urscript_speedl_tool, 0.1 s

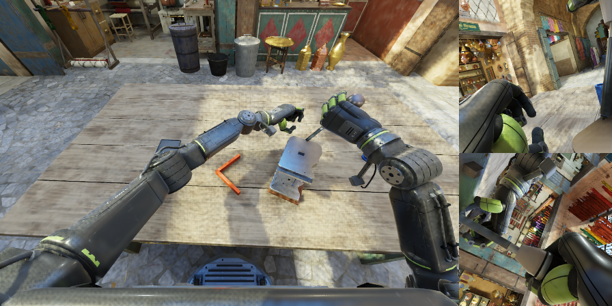R 292 266 392, 30 4 95, -95 -11 30, 0, tips 15 42 123, 21 49 124, 6 44 122, -12 47 122, -29 49 109. L 262 412 485, 74 67 6, -55 66 -51, 7, tips 18 -31 106, 18 -63 108, 6 -43 74, -9 -40 66, -21 -39 60. Base. Head 0 50. Camera 563, 0 77 64, 100 0 0

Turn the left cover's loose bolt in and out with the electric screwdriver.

speedl(in_tool([0.000, 0.018, 0.003, -0.39, -0.12, -0.14]), a=5) # right
rq_move(255) # right
set_thumb([0.000, 0.000, 0.000]) # right
set_index([0.000, 0.000, 0.000]) # right
set_middle([0.000, 0.000, 0.000]) # right
set_ring([0.000, 0.000, 0.000]) # right
set_little([0.000, 0.000, 0.000]) # right
speedl(in_tool([0.003, -0.001, 0.002, 0.00, 0.00, 0.00]), a=5) # left
rq_move(235) # left
set_thumb([0.000, 0.000, 0.000]) # left
set_index([0.000, 0.000, 0.000]) # left
set_middle([0.000, 0.000, 0.000]) # left
set_ring([0.000, 0.000, 0.000]) # left
set_little([0.000, 0.000, 0.000]) # left
set_base([0.000, 0.000, 0.00])
set_head([0.00, 0.00])
